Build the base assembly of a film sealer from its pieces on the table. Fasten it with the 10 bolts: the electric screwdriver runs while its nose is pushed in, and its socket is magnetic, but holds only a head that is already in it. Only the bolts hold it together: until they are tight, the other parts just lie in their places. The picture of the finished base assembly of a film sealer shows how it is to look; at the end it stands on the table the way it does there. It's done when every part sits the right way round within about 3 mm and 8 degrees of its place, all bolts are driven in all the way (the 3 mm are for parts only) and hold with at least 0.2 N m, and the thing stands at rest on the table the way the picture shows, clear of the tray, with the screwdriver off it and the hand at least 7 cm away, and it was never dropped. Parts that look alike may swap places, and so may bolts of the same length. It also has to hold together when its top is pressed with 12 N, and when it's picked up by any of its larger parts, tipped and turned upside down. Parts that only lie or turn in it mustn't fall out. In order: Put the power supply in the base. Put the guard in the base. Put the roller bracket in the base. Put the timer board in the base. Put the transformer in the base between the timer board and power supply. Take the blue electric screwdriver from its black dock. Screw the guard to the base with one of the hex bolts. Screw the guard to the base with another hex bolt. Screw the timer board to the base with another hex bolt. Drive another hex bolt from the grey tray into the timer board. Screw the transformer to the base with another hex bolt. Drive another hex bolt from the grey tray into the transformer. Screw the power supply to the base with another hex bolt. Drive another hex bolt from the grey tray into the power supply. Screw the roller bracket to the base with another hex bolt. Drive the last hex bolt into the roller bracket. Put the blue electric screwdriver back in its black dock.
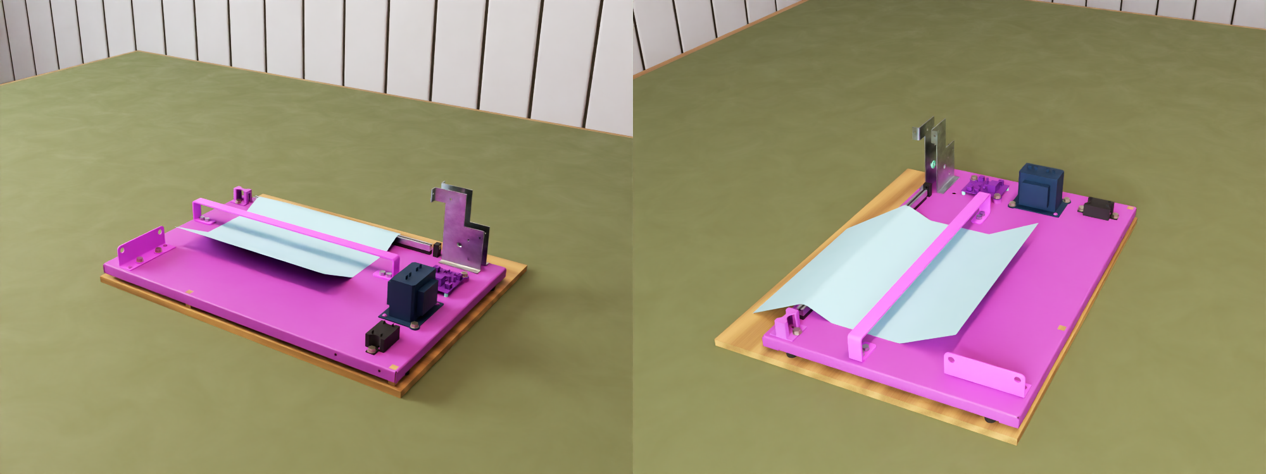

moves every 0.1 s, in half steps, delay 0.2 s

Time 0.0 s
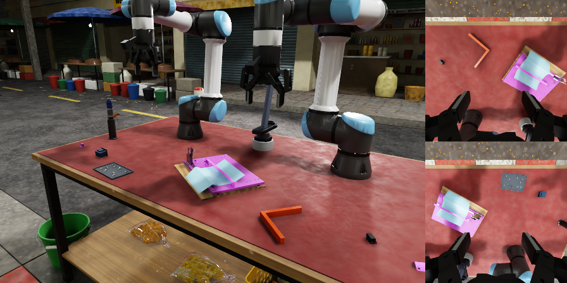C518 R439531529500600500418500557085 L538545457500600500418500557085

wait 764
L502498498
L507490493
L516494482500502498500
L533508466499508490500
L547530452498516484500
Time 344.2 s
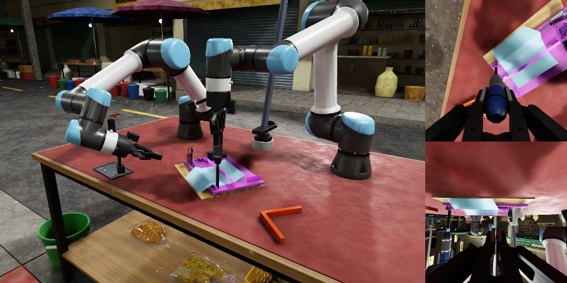C518 R452600498583541539458500591002 L506577473500600500523500597029

hold
hold
hold
hold
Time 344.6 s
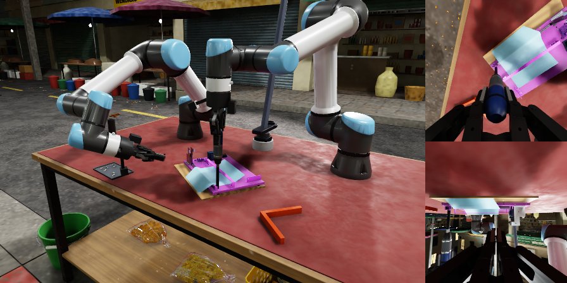C518 R454601498583540539458500591002 L506577473500600501523500597029

hold
L500504500
L500498500
L500496500
L500496500500496500500
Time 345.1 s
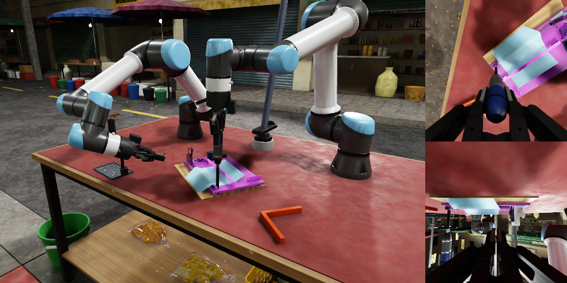C518 R454601498583540539458500591002 L506577473500600501523500597029

L500494500500490500500
L500492500500488500500
L500492498500492500500
L500494498500496500500
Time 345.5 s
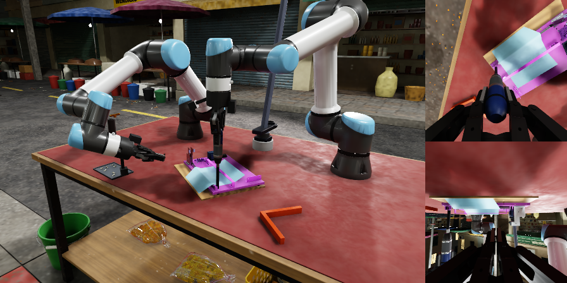C518 R454601498583540539458500591002 L506576473500600501520500598029

L500498500
hold
hold
L500496500
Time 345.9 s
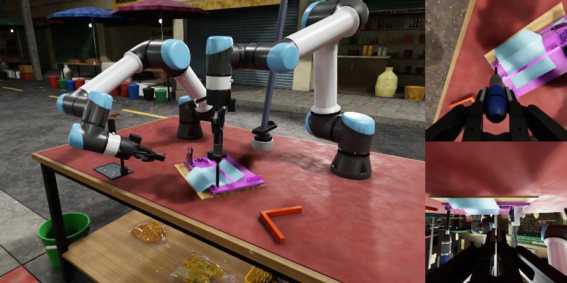C518 R454601498583540539458500591002 L506575473500600500515500599029

L502490502
L502484502
L502478502
L502476500
L502474498
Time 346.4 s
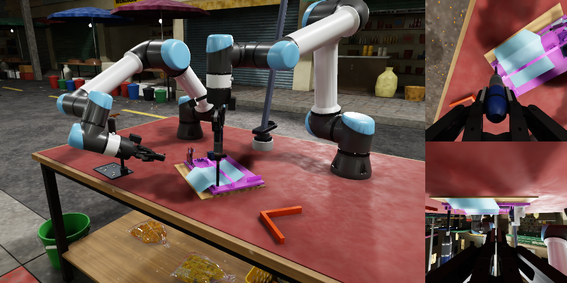C518 R454601498583540539458500591002 L506574473500600500516500599029

L500476498
L498480500
L500488500
L500492500
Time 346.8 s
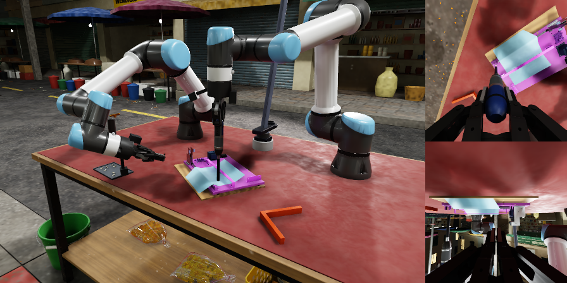C518 R454601498583540539458500591002 L506568473499600500516500599029

hold
hold
L500500500
hold
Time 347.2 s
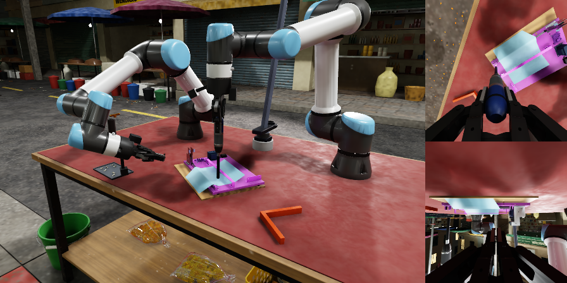C518 R454601498583540539458500591002 L506567473500600500516500599029

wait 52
L498490502
L495478505
L482466512500508500500
L467456520500518500500
L448450528500524500500
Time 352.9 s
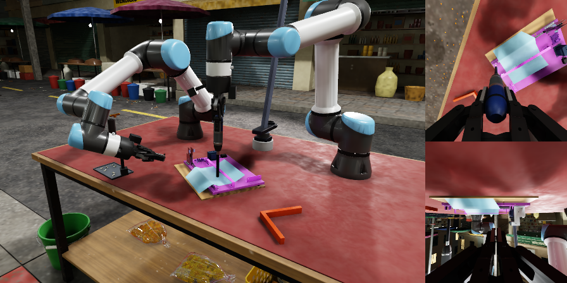C518 R454601498583540539458500591002 L506565474500600500515500599029

L433450532500528500500
L423454536500532500500
L418458540500532500500
L414464543500532500500
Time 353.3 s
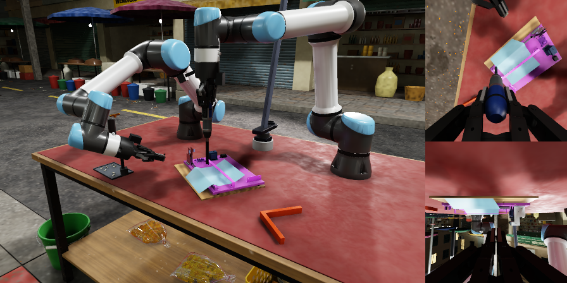C518 R454601498583540539458500591002 L495555479500600500532500595029

L414468545500532500500
L411476547502530500500
L409482549502530502500
L420496544500528502500
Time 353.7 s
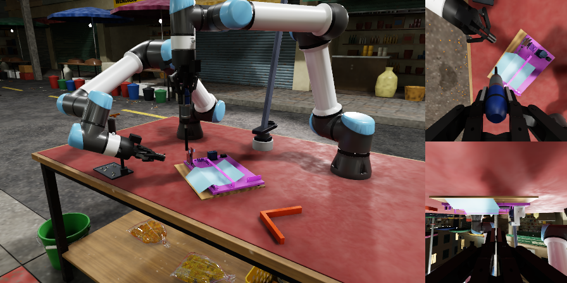C518 R454601498583540539458500591002 L476546489501600500555500584029

L437508534500522502500
L461518523502514500500
L482520512
L495512505
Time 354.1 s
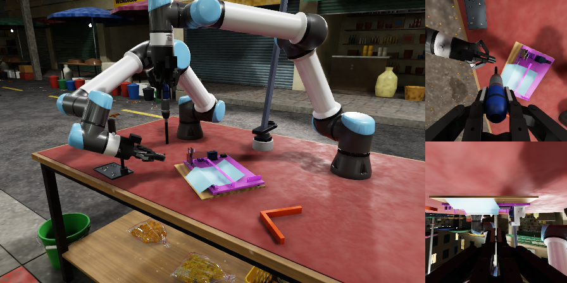C518 R454601498583540539458500591002 L459545498500600500571500571029

hold
L500498500
hold
hold
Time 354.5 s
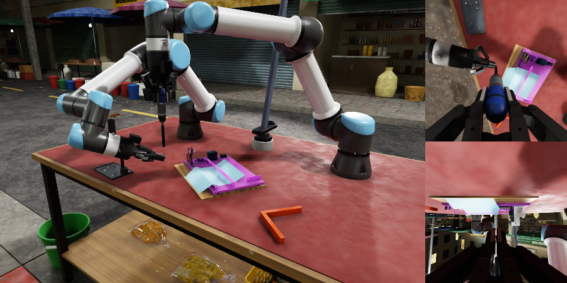C518 R454601498583540539458500591002 L457548500500600500572500569029

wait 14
L500500500
L500504498
L500510498
L502514498
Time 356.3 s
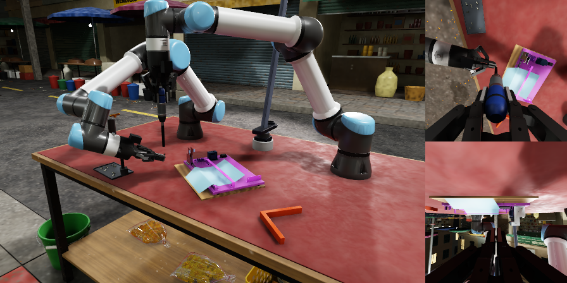C518 R454601498583540539458500591002 L457548500500600500572500569029

L502516498
L502516498
L502516500
L500510500
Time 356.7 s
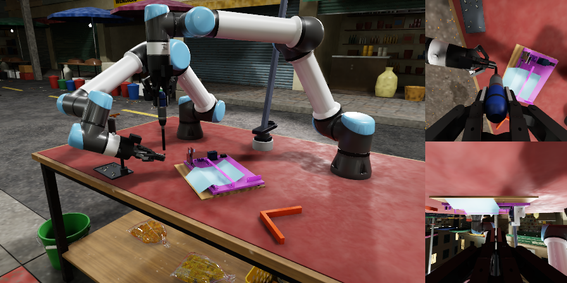C518 R454601498583540539458500591002 L457552500500600501572499569029

L500506500
hold
hold
L500498500
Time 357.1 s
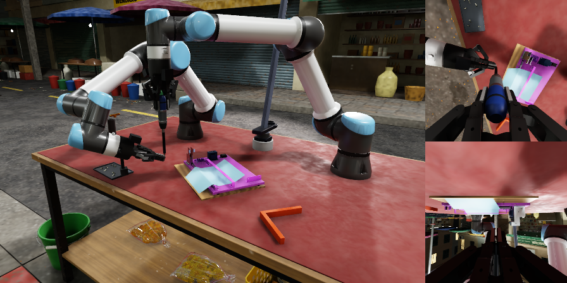C518 R454601498583540539458500591002 L457555500500600501572499569029

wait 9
L500500500
L500504500
L500504500
hold
hold
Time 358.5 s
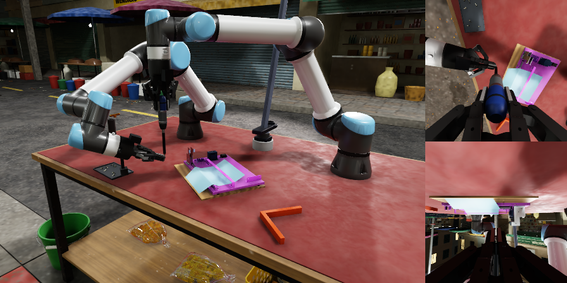C518 R454601498583540539458500591002 L457555500500600500572500569029

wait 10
R500502500500500500504
hold
hold
hold
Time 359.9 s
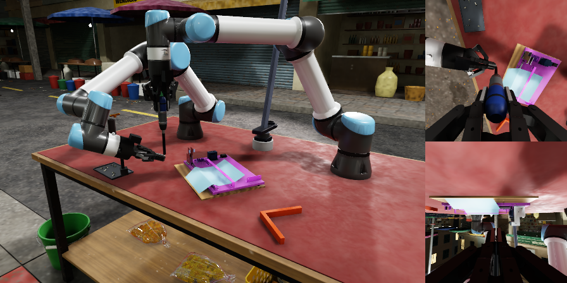C518 R454601498583540539458500591002 L457556500500600500572500569029

hold
hold
hold
hold
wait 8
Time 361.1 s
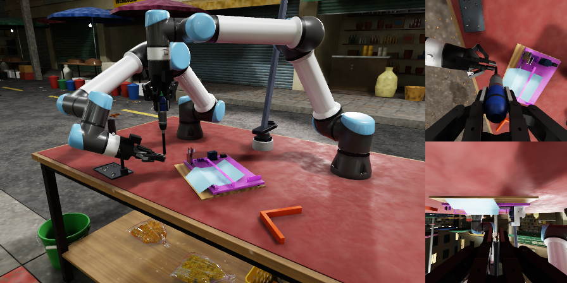C518 R454601498583540539458500591010 L457555500500600500572500569029

hold
hold
hold
hold
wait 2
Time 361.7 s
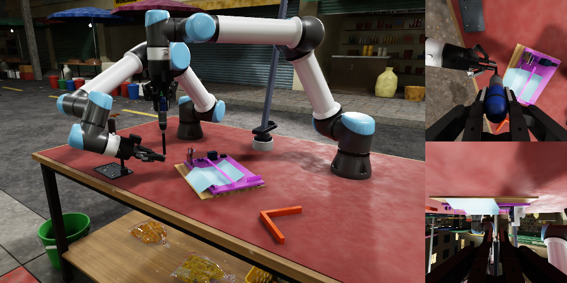C518 R454601498583540539458500591010 L457555500500600500572500569029

hold
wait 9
R498500500
R492500497 L500494498
R485502494 L502488498
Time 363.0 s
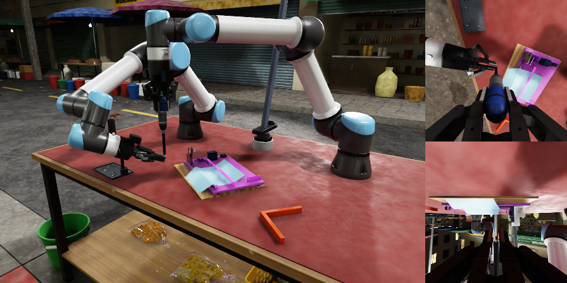C518 R454601498583540539458500591010 L457555500500600500572500569029

R471496490498500502500 L511478493
R459488487496498503500 L522472485500498500500
R443480491482496512500 L544476471500494500500
R432480499469492522500 L562488458500490500500
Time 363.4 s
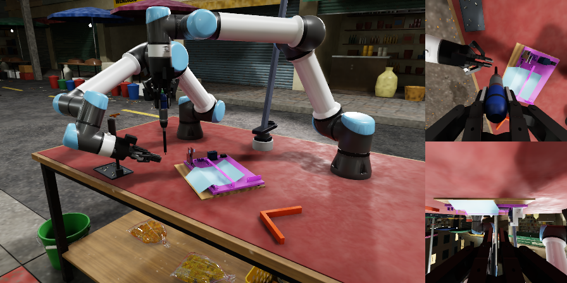C518 R449601496583541538458501591010 L459552498500600500572500569029

R424482514458488531500 L577498449500486500500
R422492530453486538500 L584510444500486500500
R418498538452486542500 L586520444500486500500
R420504542454486546500 L588526447498484498500
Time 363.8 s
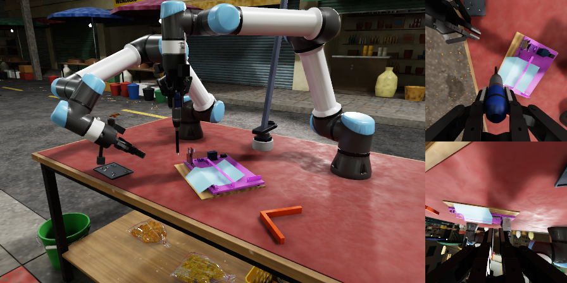C518 R434597498571563531450515586010 L473551489500600501566500575029

R424514545457488549500 L585536448498484498500
R423518547459488551500 L581544448500486498500
R425524549463490554500 L566552456500488498500
R427528547465492556500 L546554470498488500500
